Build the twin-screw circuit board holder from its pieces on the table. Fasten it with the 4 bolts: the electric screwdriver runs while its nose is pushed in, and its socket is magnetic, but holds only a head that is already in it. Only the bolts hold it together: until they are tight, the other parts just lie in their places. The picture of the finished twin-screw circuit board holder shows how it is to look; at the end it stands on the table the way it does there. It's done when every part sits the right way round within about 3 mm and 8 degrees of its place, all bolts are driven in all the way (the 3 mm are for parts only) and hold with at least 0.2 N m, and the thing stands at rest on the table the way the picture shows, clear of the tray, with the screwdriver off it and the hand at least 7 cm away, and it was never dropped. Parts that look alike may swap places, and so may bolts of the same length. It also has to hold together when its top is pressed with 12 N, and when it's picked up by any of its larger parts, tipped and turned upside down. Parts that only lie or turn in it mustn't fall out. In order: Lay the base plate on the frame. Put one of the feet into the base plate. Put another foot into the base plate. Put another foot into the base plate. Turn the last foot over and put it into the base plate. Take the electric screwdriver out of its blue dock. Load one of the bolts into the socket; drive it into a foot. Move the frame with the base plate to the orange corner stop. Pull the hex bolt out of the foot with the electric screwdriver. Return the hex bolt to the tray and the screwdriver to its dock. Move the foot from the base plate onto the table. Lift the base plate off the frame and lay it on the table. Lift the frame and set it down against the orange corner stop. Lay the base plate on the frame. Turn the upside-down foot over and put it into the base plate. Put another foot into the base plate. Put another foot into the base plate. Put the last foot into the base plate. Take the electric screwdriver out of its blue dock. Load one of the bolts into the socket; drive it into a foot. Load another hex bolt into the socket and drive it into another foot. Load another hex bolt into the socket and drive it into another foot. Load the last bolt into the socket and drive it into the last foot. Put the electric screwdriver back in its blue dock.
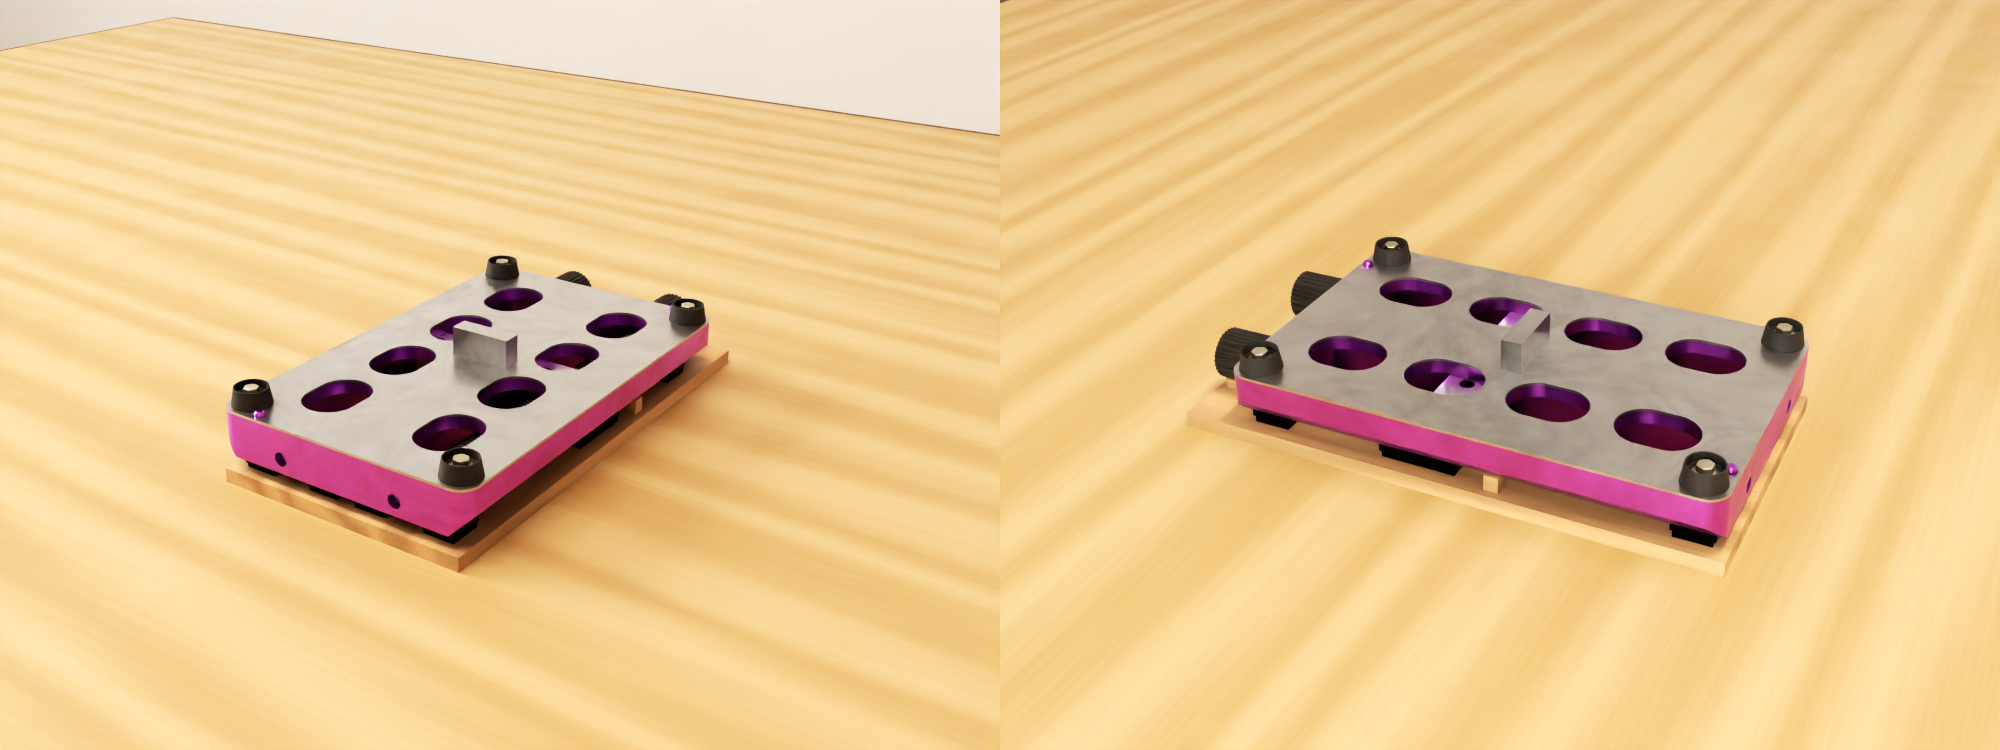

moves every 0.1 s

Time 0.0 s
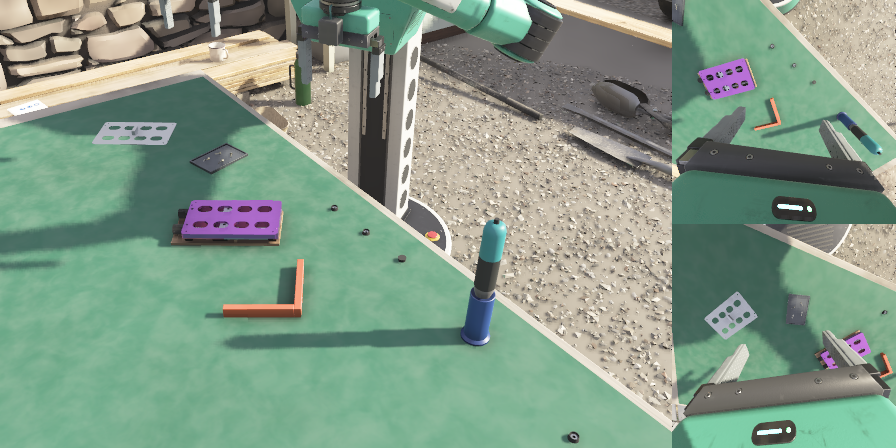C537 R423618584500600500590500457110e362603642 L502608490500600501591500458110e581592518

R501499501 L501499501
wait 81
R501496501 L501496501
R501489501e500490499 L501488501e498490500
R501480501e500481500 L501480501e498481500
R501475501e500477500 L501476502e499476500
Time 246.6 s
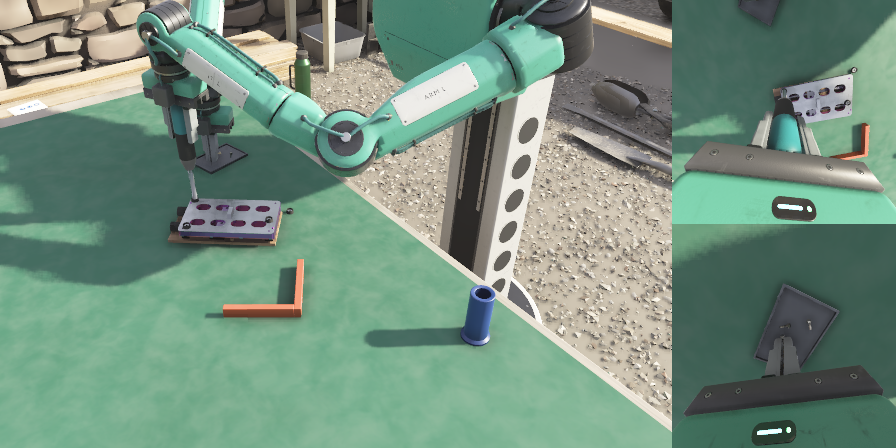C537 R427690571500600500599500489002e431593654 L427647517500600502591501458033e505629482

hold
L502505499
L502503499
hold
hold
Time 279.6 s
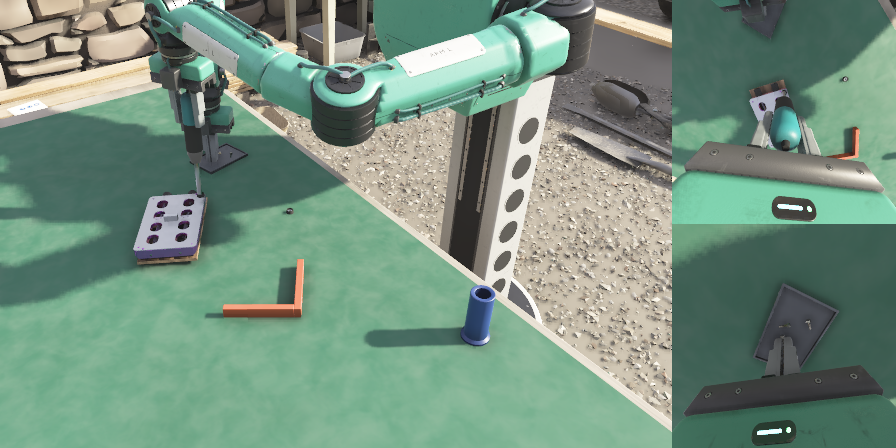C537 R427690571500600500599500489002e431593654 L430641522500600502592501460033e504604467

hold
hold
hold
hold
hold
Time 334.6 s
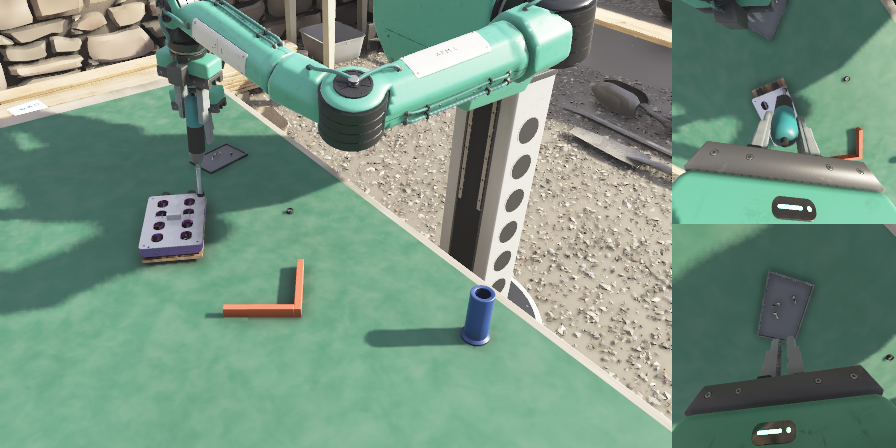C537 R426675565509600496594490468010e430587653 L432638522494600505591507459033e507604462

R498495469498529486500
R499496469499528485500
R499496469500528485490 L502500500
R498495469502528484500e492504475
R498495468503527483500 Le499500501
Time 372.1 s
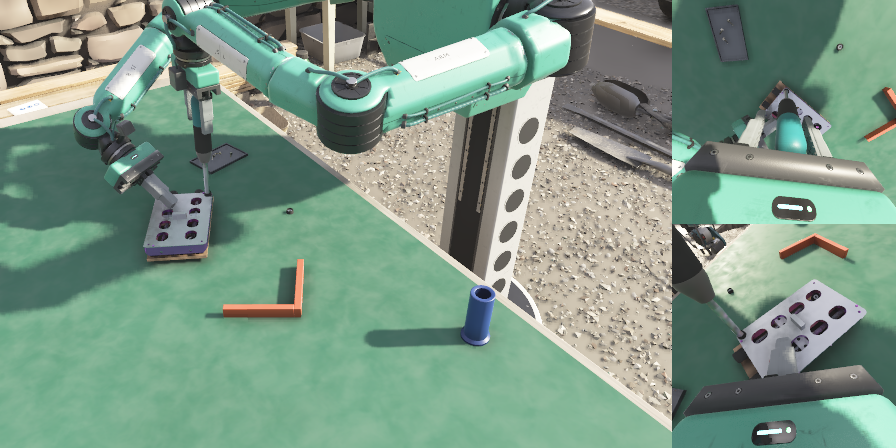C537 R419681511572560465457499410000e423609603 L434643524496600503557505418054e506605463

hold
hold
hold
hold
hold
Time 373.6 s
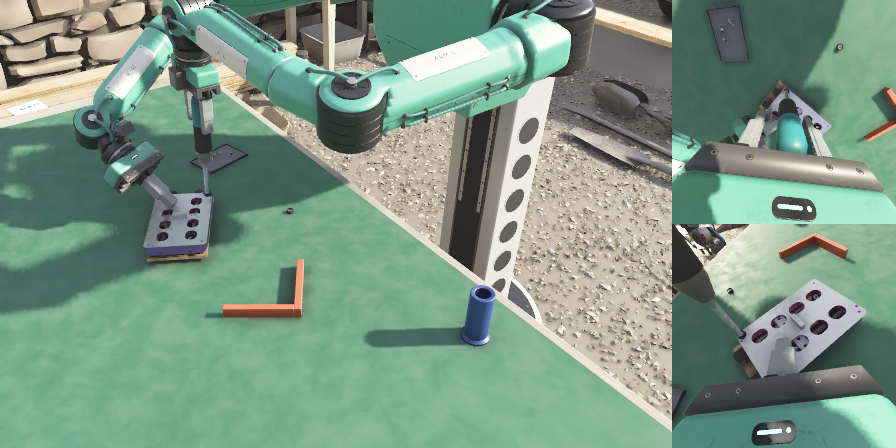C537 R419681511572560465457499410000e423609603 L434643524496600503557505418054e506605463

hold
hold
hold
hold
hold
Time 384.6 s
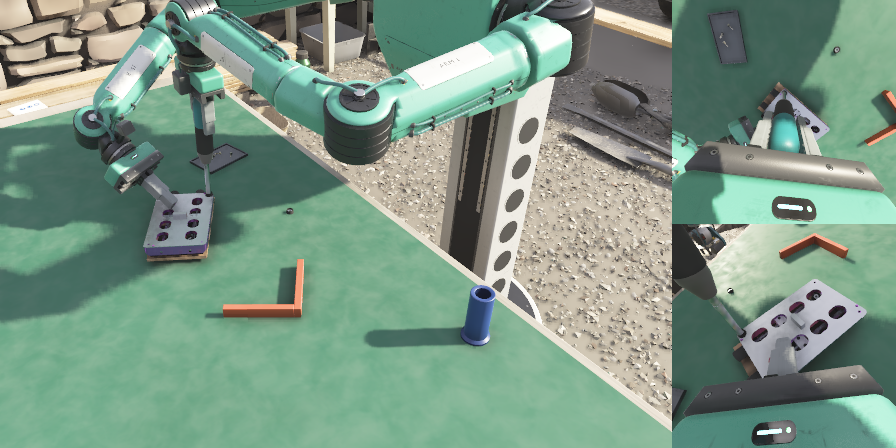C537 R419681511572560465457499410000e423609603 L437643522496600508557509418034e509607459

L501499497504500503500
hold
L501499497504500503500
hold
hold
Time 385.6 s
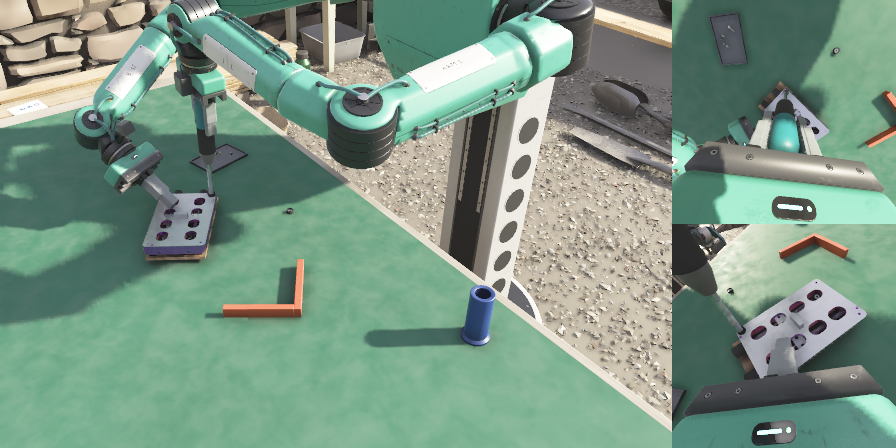C537 R419681511572560465457499410000e423609603 L437643521495599509556510418034e510608457

hold
L499499499
hold
hold
hold
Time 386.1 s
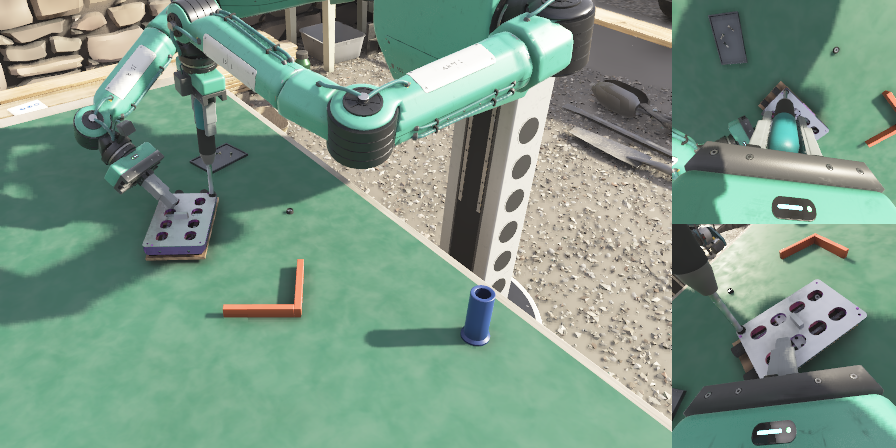C537 R419681511572560465457499410000e424609603 L437643521495599509556511418034e510608457

hold
hold
hold
hold
hold
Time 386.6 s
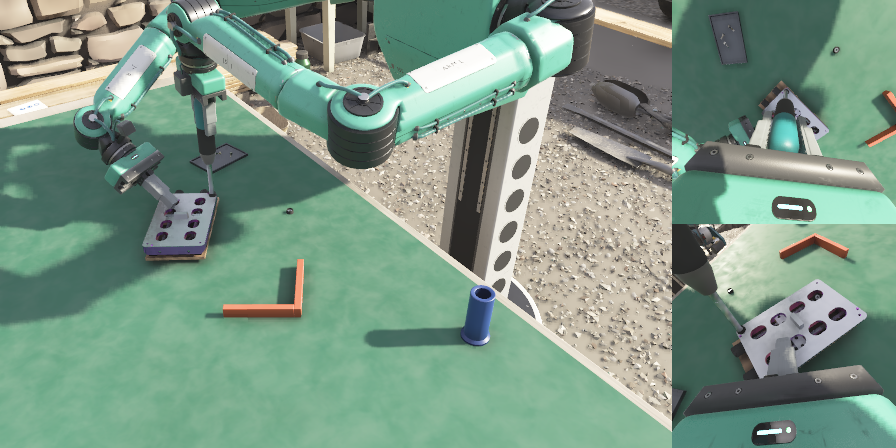C537 R419681511572560465457499410000e424609603 L437643521495599509556510418035e510608457

hold
L500500499
L500500498504500503500
L500499498
L500499498505500503500
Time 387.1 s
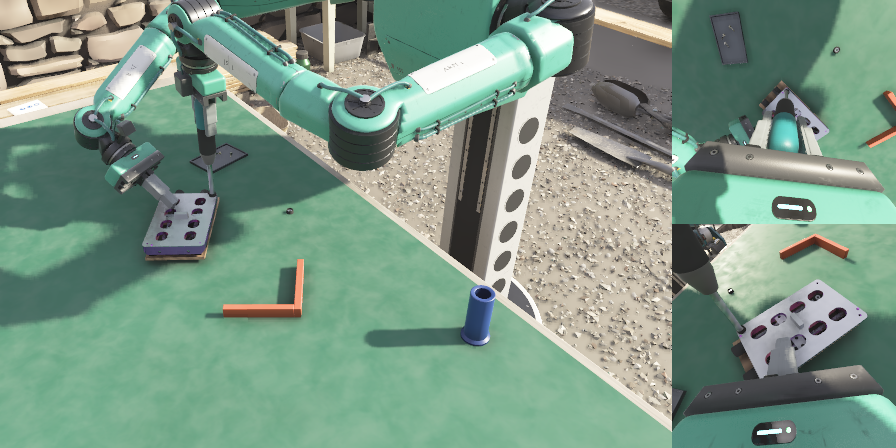C537 R419681511572559465457499410000e424609603 L437643521494599511556512418035e510609457

L500499497504500504500
L500499497
L501500496503500503500
L501500496504500503500
L501500496
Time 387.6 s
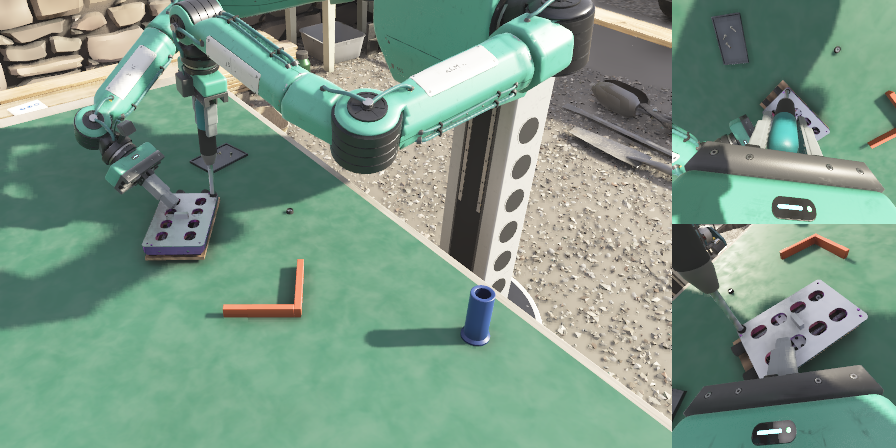C537 R419681511572560465457499410000e424609603 L438643520493599512556514418036e512609455

L501500495504499503500
hold
hold
hold
hold
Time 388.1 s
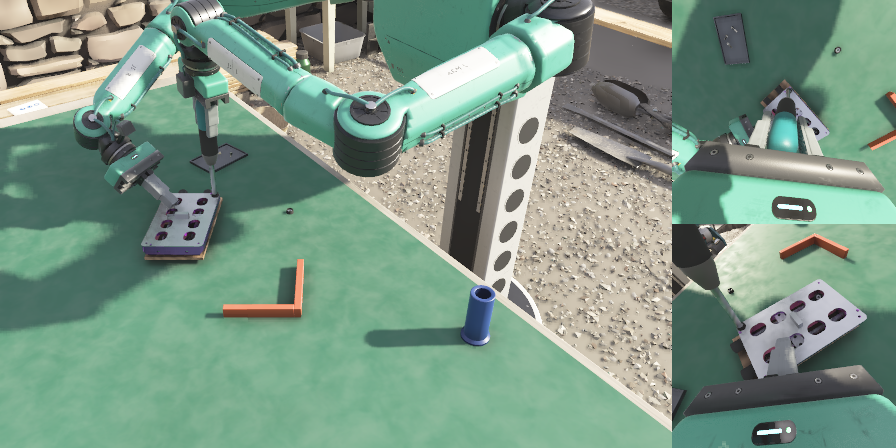C537 R419681511572559465457499410000e424610603 L438642519492599513556515419037e512610454

hold
L499501498
L499502498
L499501498
hold
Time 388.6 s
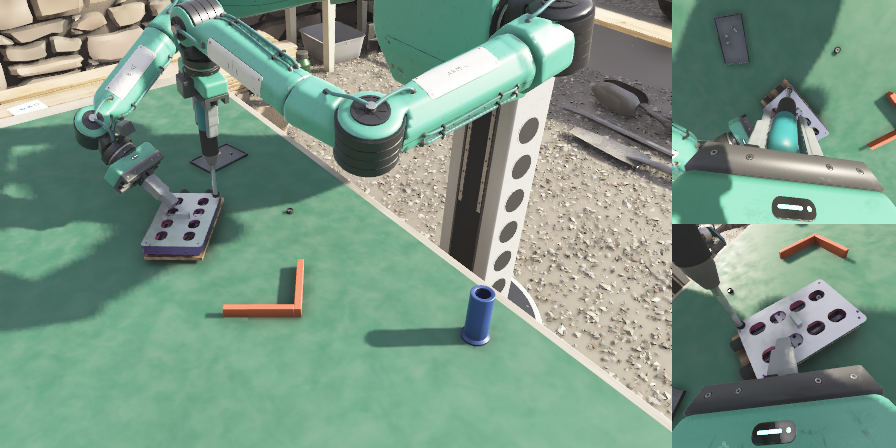C537 R419681511572560465457499410000e424609603 L438642519492599513556516419037e512610454

hold
hold
hold
hold
hold
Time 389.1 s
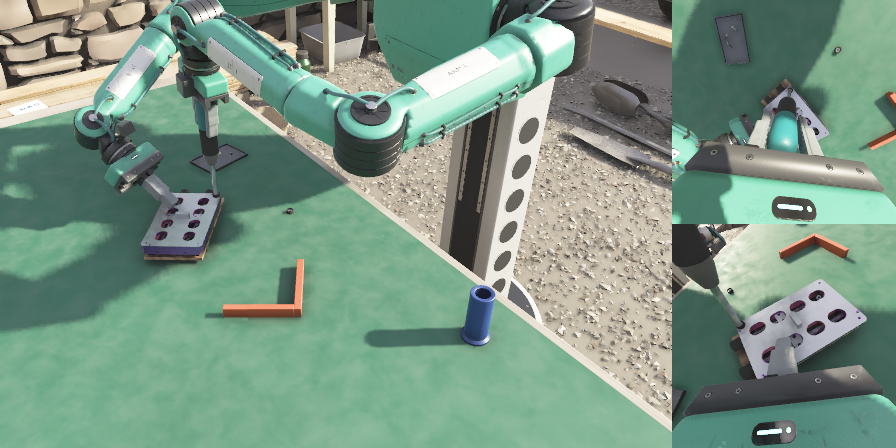C537 R419681511572560465457499410000e424609603 L438642519492599514556516419038e512610454

hold
L499503499
hold
hold
hold
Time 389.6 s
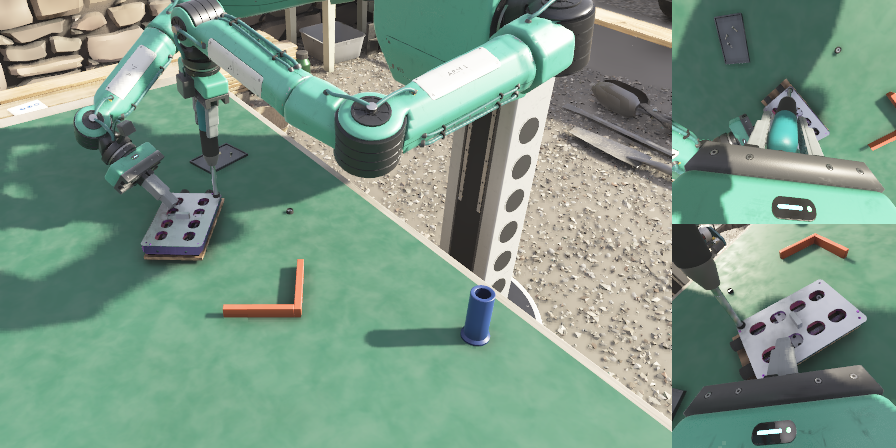C537 R419681511572560465457499410000e424609603 L438642519492599514556516419038e512610454

L499501498
hold
hold
hold
hold
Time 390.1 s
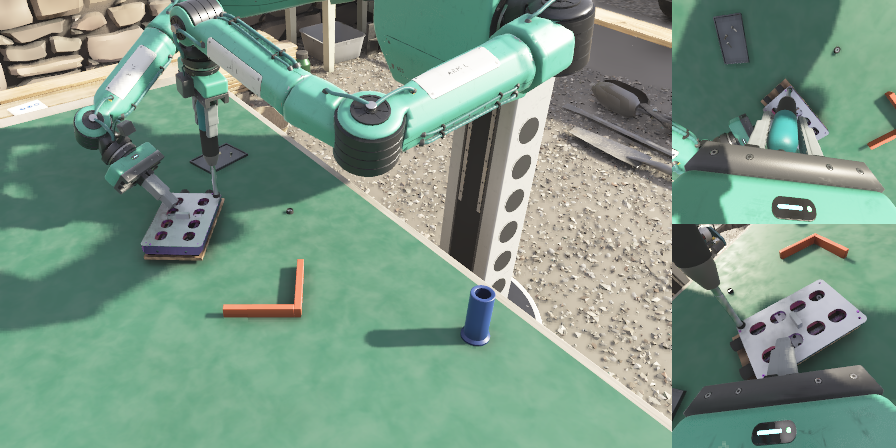C537 R419681511572560465457499410000e424609603 L438642519492599513556515419037e512610454

hold
hold
hold
hold
hold
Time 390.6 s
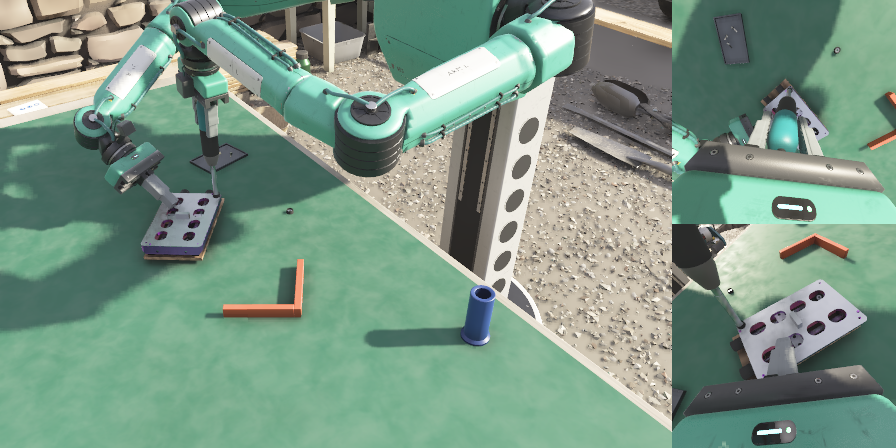C537 R419681511572560465457499410000e424609603 L438642519492599514556516419037e512610454

L499502499
hold
L499503499
L499502499
hold
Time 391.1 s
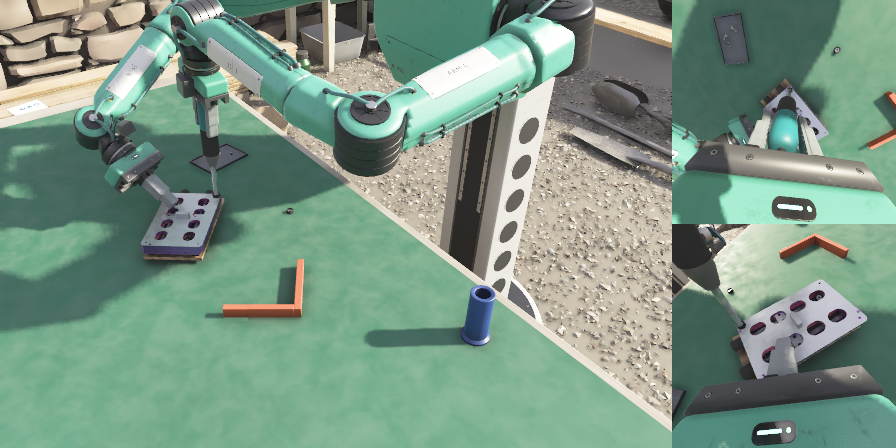C537 R419681511572560465457499410000e424609603 L438642519492599514556516419037e512610454

hold
hold
L499502500
hold
hold
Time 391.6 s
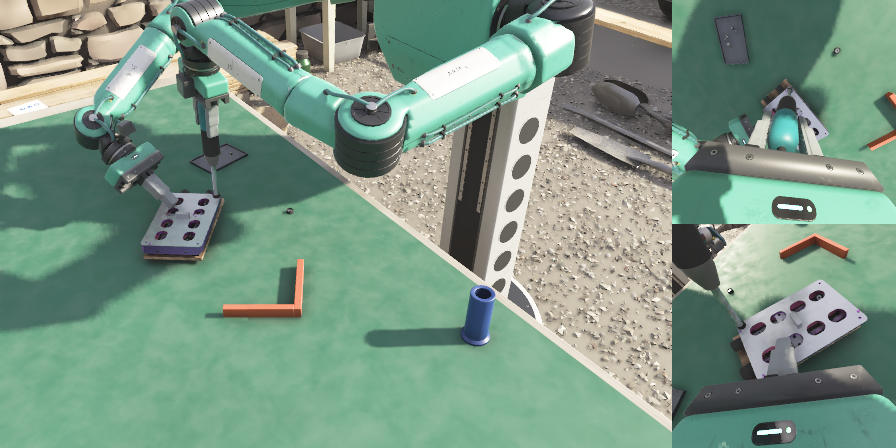C537 R419681511572560465457499410000e424609603 L438642519493599513557515419036e512610454

hold
hold
hold
L499501500
hold
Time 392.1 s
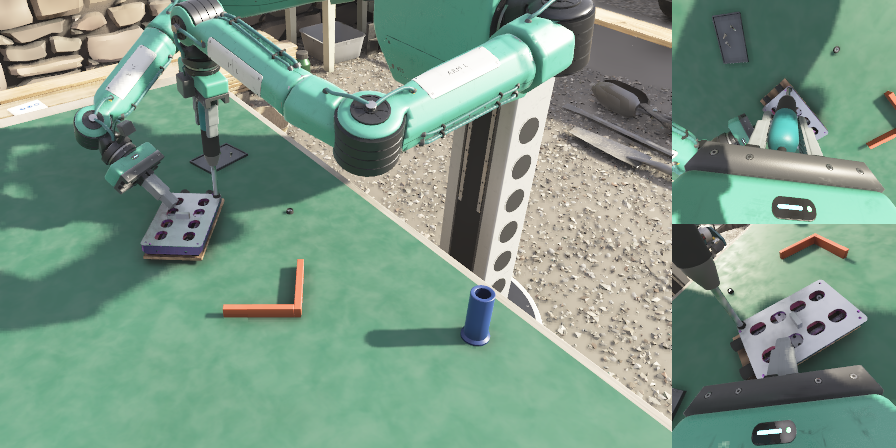C537 R419681511572560465457499410000e424609603 L438642519492599513556515419036e512610454

hold
hold
hold
hold
hold
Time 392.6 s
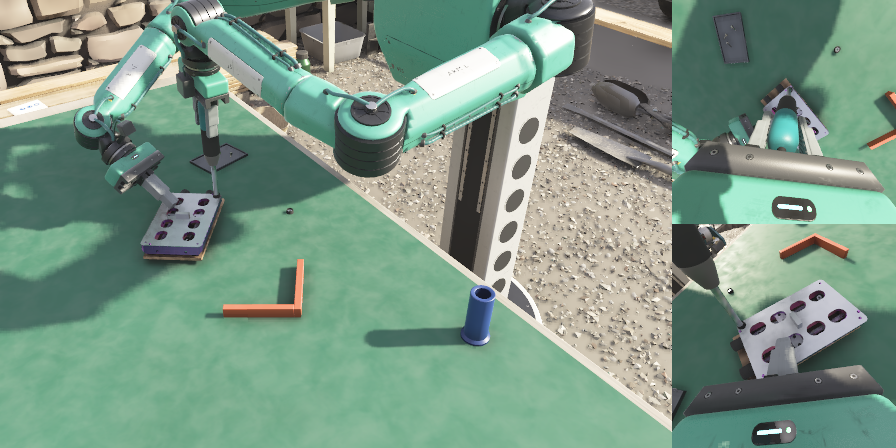C537 R419681511572560465457499410000e424609603 L438642519492599513556515419037e512610454

hold
L499502501504500503516
hold
L500502499
hold
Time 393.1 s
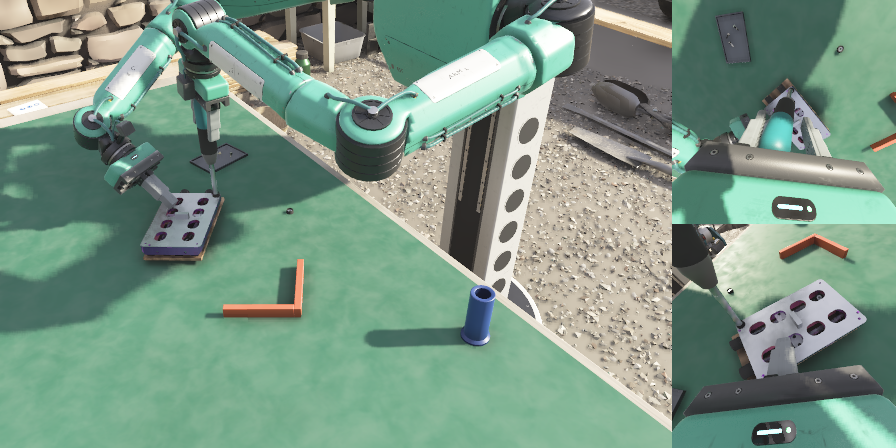C537 R419681511572560465457499410000e423609603 L438643519490598515556518419052e513611453

hold
hold
hold
hold
hold
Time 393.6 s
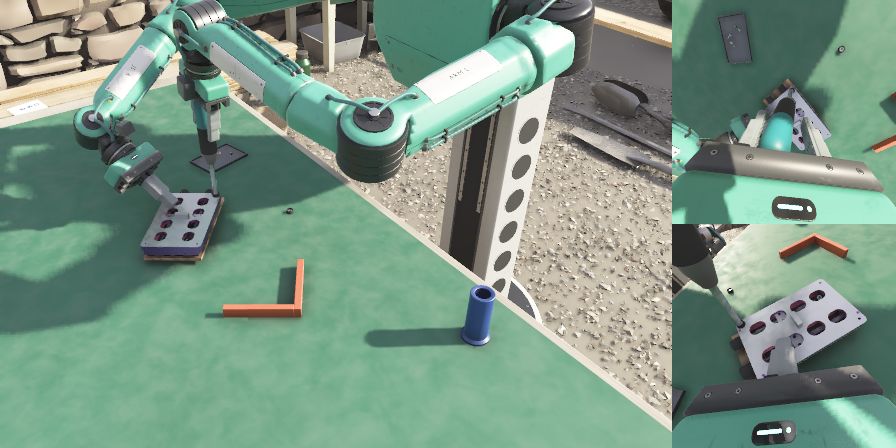C537 R419681511572560465457499410000e423609603 L438643519490598516556519419052e513611453

hold
hold
hold
hold
hold
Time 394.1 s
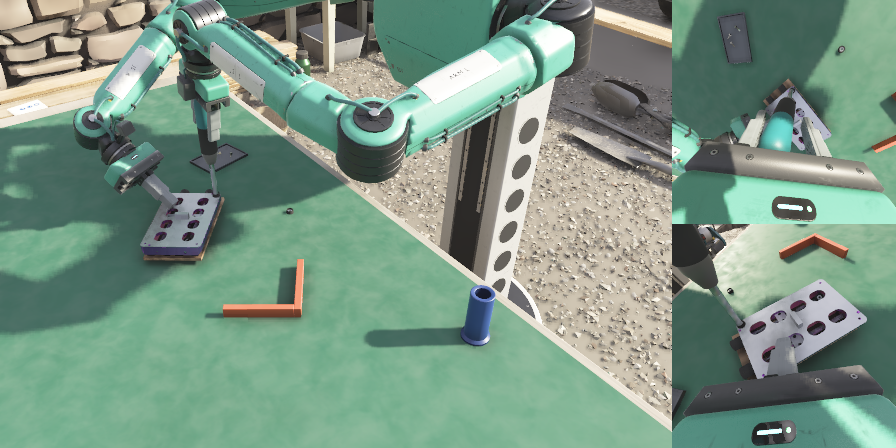C537 R419681511572560465457499410000e423609603 L438643519490598516556519419052e513611453

hold
hold
hold
hold
hold
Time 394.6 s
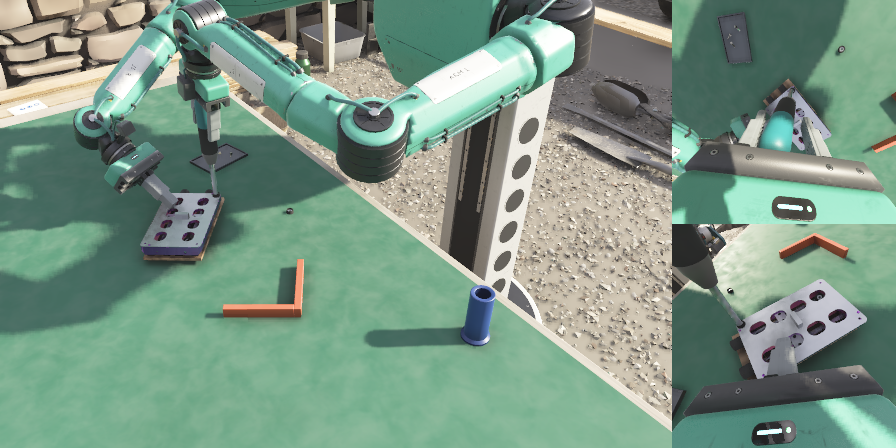C537 R419681511572560465457499410000e423609603 L438643519490598516556519419052e513611453

hold
hold
hold
hold
hold
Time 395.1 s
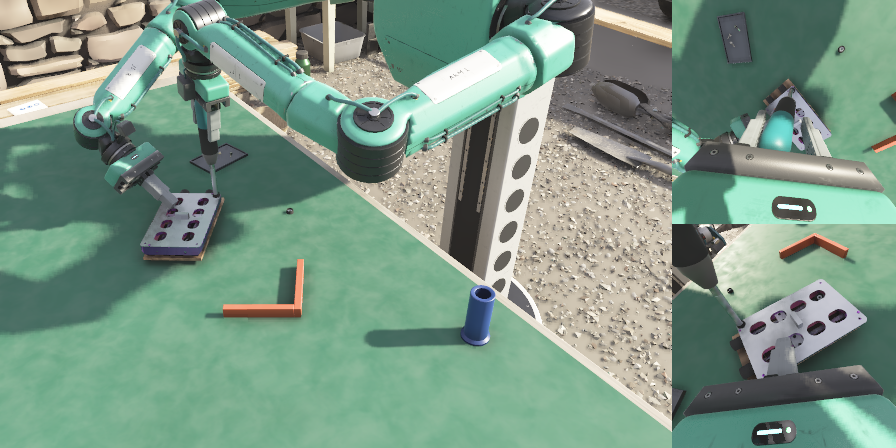C537 R419681511572560465457499410000e423609603 L438643519490598516556519419052e513611453

hold
hold
hold
hold
hold
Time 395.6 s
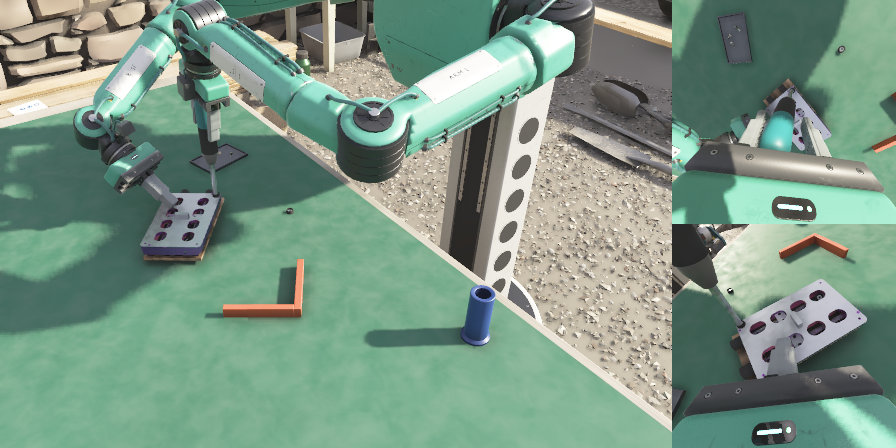C537 R419681511572560465457499410000e423609603 L438643519490598516556519419052e513611453

hold
hold
hold
hold
hold
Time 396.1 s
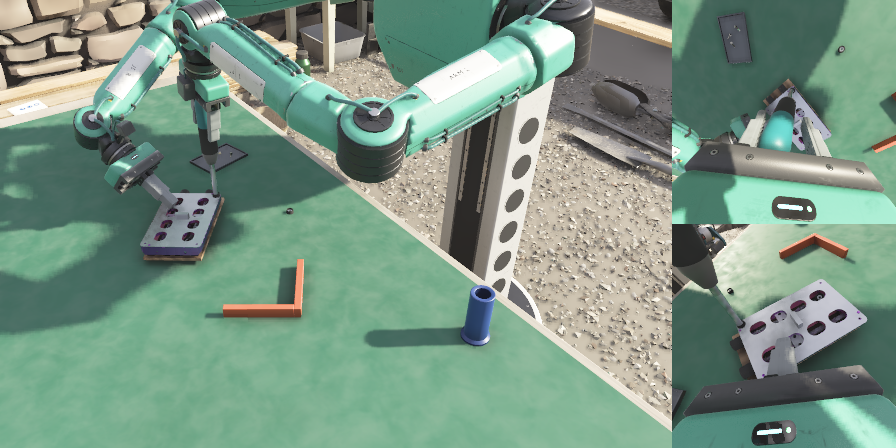C537 R419681511572560465457499410000e423609603 L438643519490598516556519419052e513611453

hold
hold
hold
hold
hold
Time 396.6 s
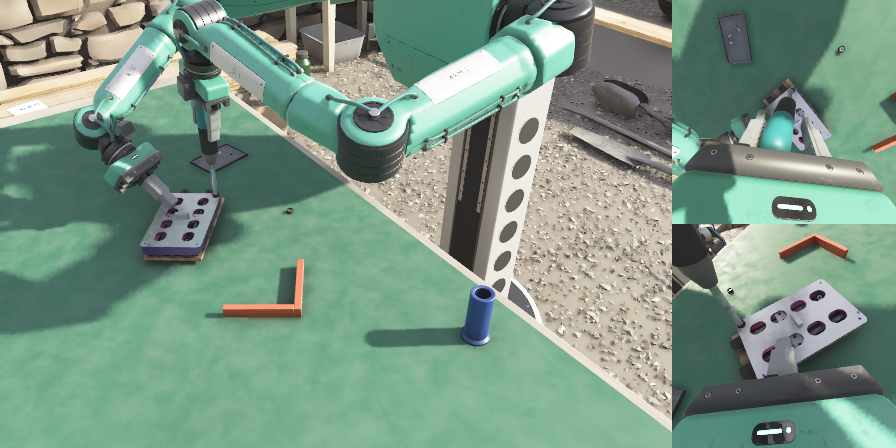C537 R419681511572560465457499410000e423609603 L438643519490598516556519419052e513611453

hold
hold
hold
hold
hold
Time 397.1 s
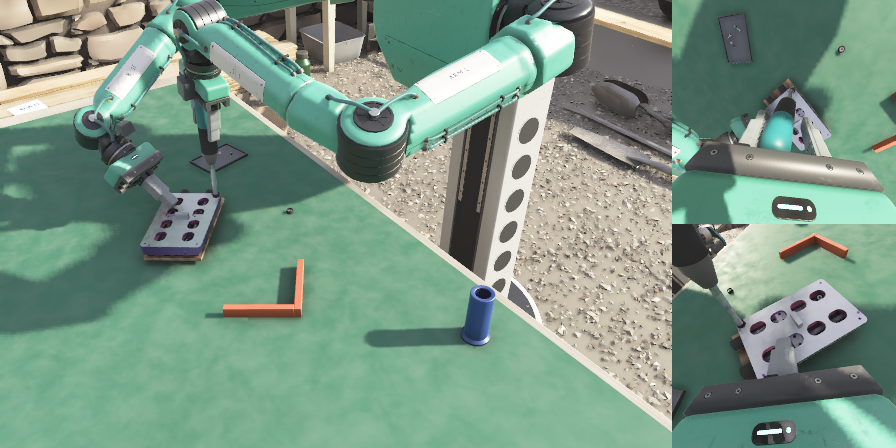C537 R419681511572560465457499410000e423609603 L438643519490598516556519419052e513611453

hold
hold
hold
hold
hold
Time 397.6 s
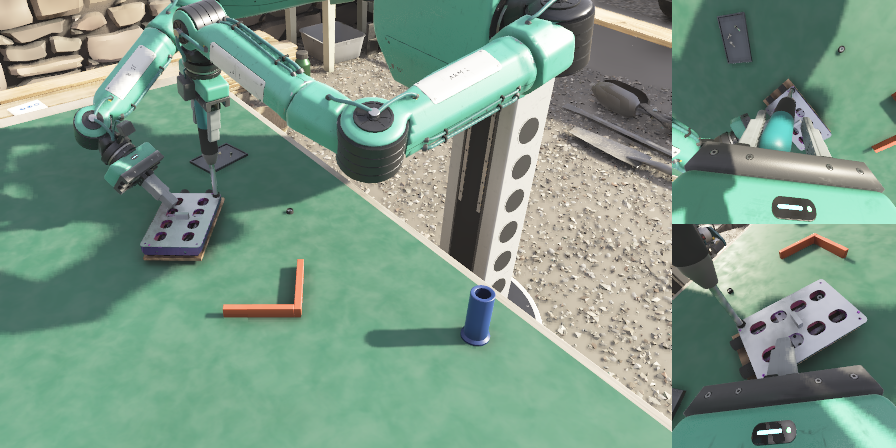C537 R419681511572560465457499410000e423609603 L438643519490598516556519419052e513611453

hold
hold
hold
hold
hold
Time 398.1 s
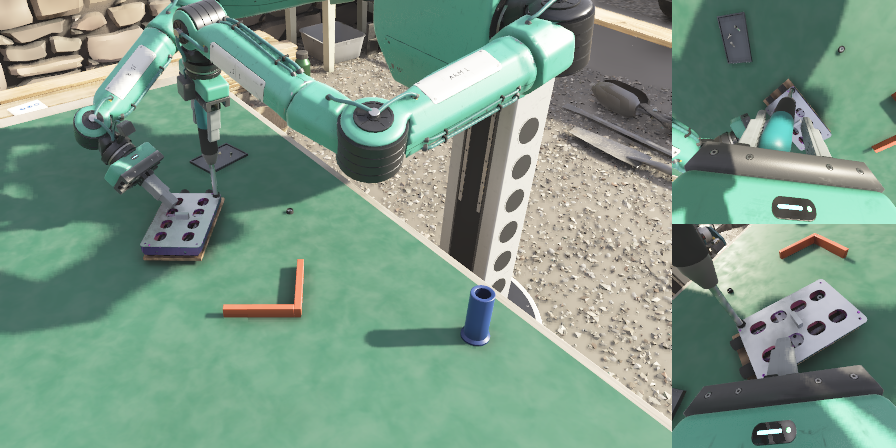C537 R419681511572560465457499410000e423609603 L438643519490598516556519419052e513611453

hold
hold
hold
hold
hold
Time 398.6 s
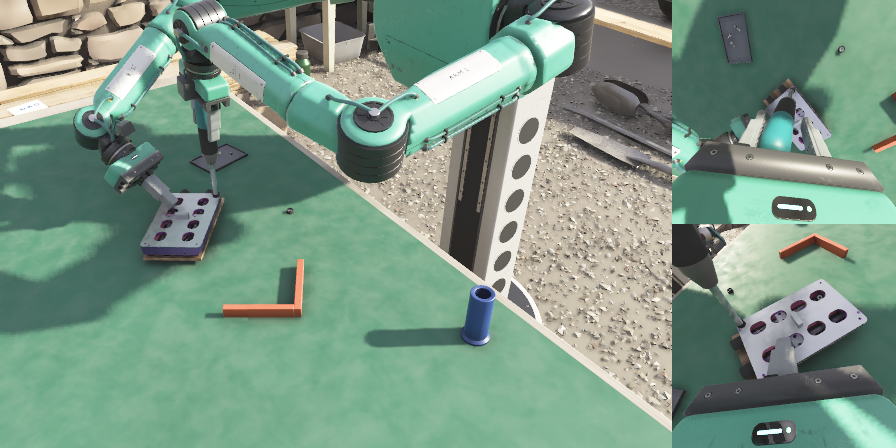C537 R419681511572560465457499410000e423609603 L438643519490598516556519419052e513611453

hold
L500500499500500500503
L501499500498501497500
L502499501495501494495
L501498502494501492500
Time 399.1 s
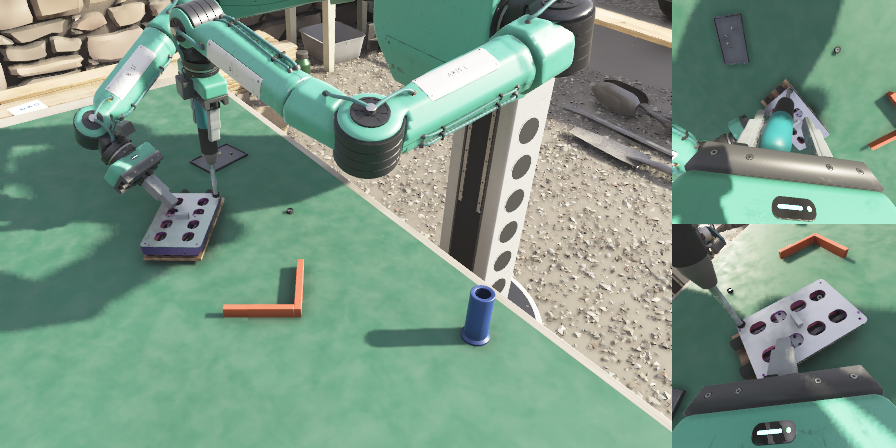C537 R419681511572560465457499410000e423609603 L438643519494599513556514418052e512610455

L501498503495501493500
L501499501497500496500
hold
hold
hold
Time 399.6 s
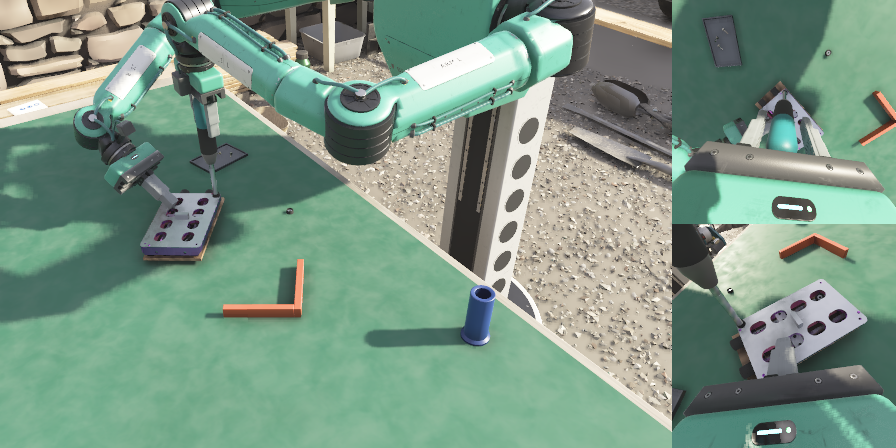C537 R419681511572560465457499410000e423609603 L438642520500600508557506418050e509607459

hold
hold
hold
hold
hold
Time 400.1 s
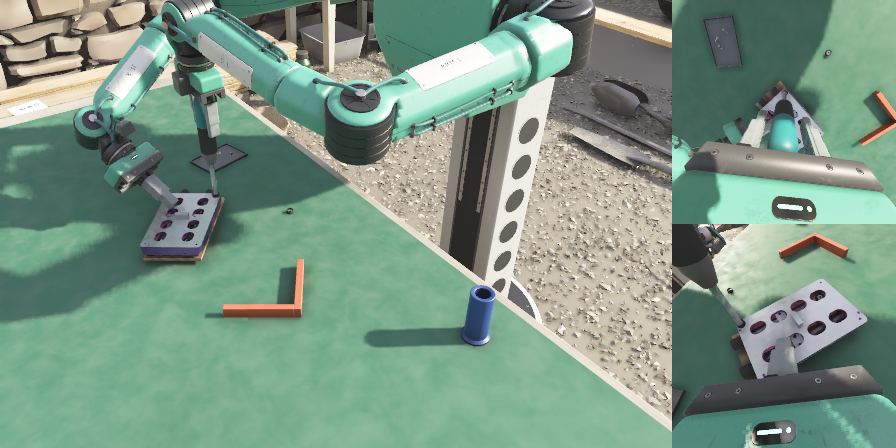C537 R419681511572560465457499410000e423609603 L438642520500600508557506418050e509607459

hold
hold
hold
hold
hold
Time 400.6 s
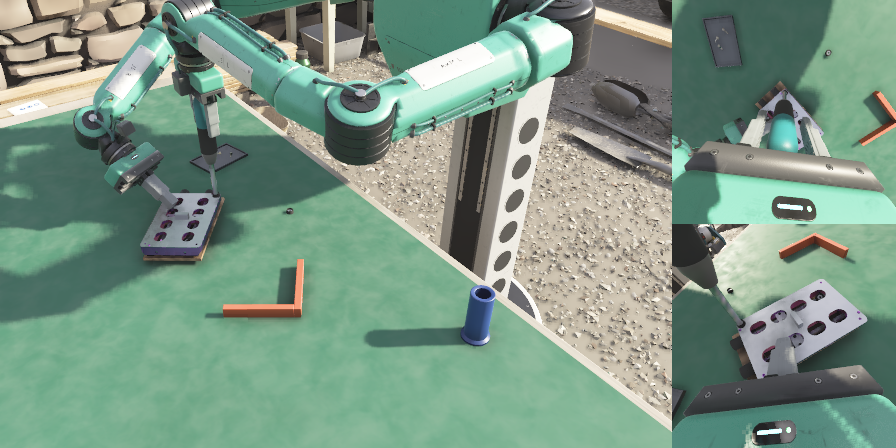C537 R419681511572560465457499410000e423609603 L438642520500600508557506418050e509607459

hold
hold
hold
hold
hold
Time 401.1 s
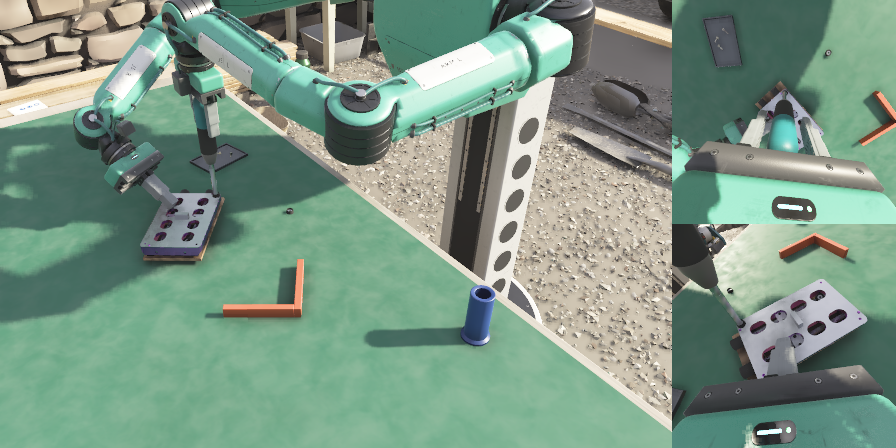C537 R419681511572560465457499410000e424609603 L438642520500600508557506418050e509607459

hold
hold
hold
hold
hold
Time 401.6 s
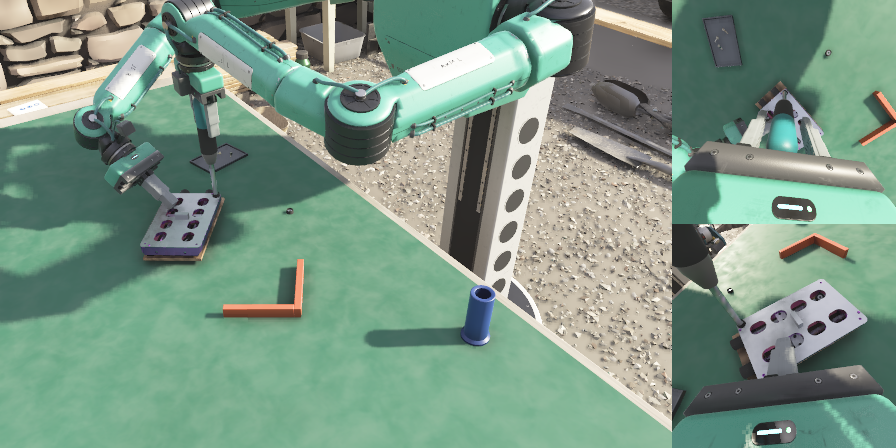C537 R419681511572560465457499410000e423609603 L438642520500600508557506418050e509607459

hold
hold
hold
hold
hold
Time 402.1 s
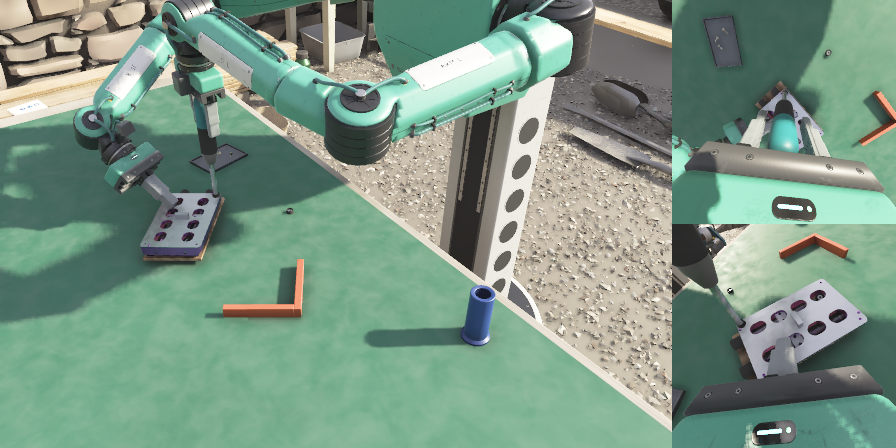C537 R419681511572560465457499410000e424609603 L438642520500600508557506418050e509607459

hold
hold
hold
hold
hold
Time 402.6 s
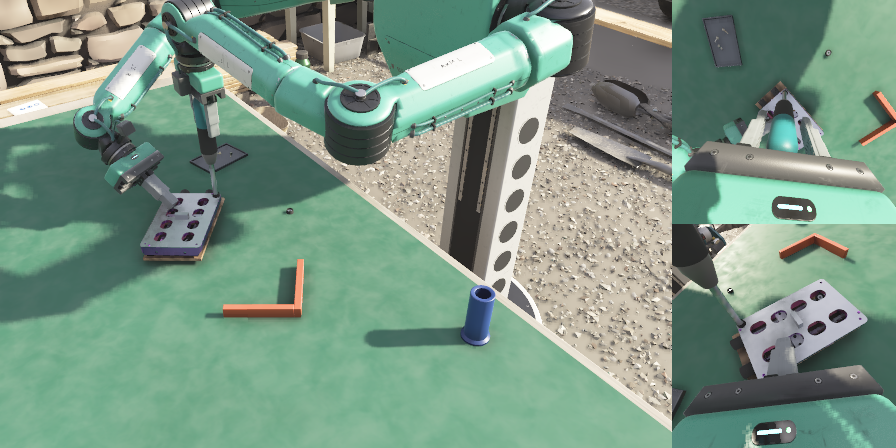C537 R419681511572560465457499410000e423609603 L438642520500600508557506418050e509607459

hold
hold
hold
hold
hold
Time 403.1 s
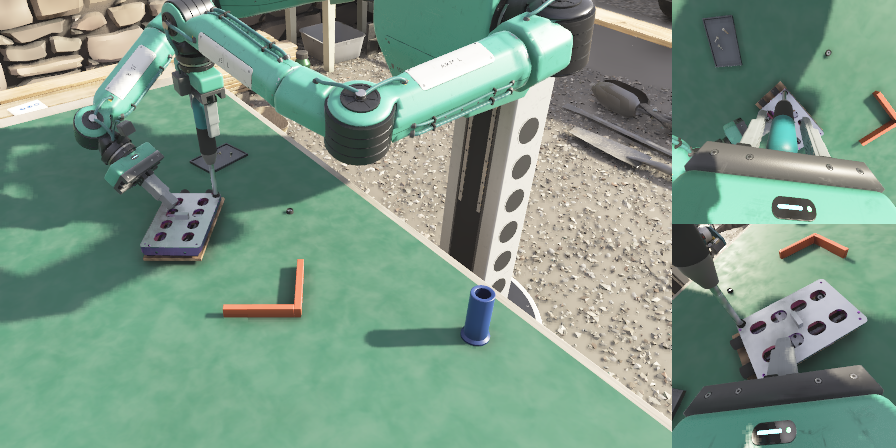C537 R419681511572560465457499410000e423609603 L438642520500600508557506418050e509607459

hold
hold
hold
hold
hold
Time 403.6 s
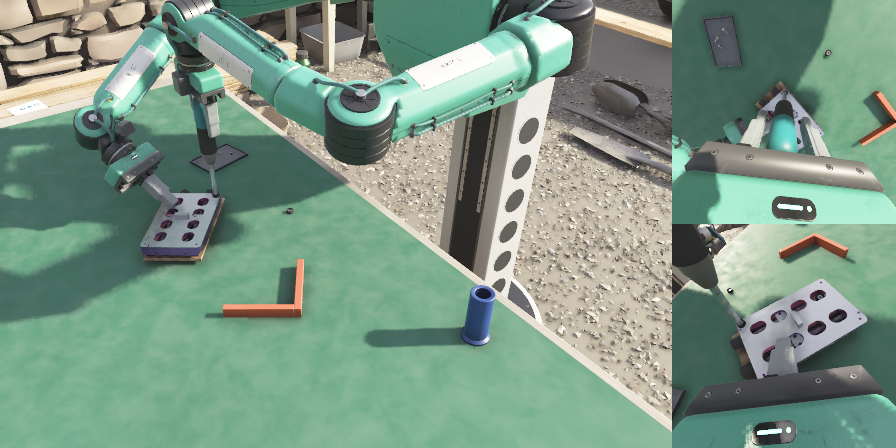C537 R419681511572560465457499410000e423609603 L438642520500600508557506418050e509607459

hold
hold
hold
hold
hold
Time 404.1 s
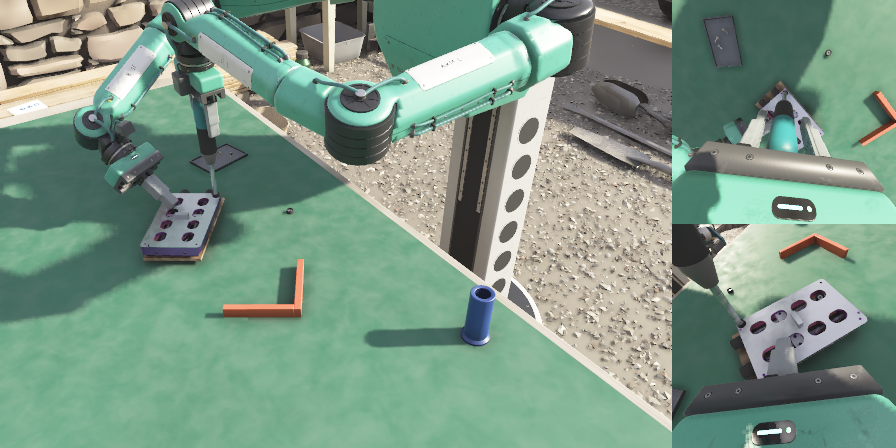C537 R419681511572560465457499410000e423609603 L438642520500600508557506418050e509607459

hold
hold
hold
hold
hold
